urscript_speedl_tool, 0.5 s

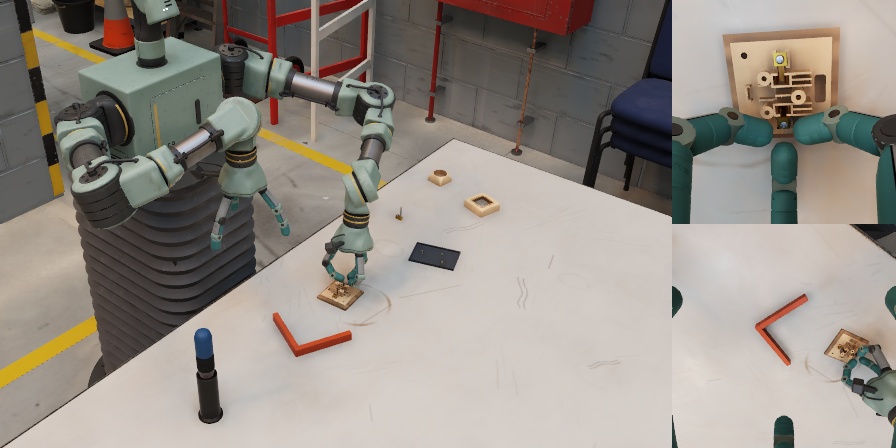R -167 924 1356, 0 100 0, 62 0 78, 142, tips 0 -82 147, 71 41 147, -71 41 147. L 46 1181 1506, -9 98 -18, -99 -7 14, 12, tips 0 16 133, 13 -10 133, -8 -4 130. Base. Camera 1204, 1 56 83, 100 -2 0

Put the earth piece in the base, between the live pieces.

speedl(in_tool([0.000, 0.000, 0.000, 0.00, 0.00, 0.00]), a=5) # right
rq_move(0) # right
set_thumb([0.000, 0.000, 0.000]) # right
set_index([0.000, 0.000, 0.000]) # right
set_middle([0.000, 0.000, 0.000]) # right
speedl(in_tool([0.014, 0.006, -0.067, 0.00, 0.00, 0.00]), a=5) # left
rq_move(232) # left
set_thumb([0.000, -0.001, -0.002]) # left
set_index([0.000, 0.002, -0.001]) # left
set_middle([-0.006, -0.003, 0.003]) # left
set_base([0.000, 0.000, 0.000])
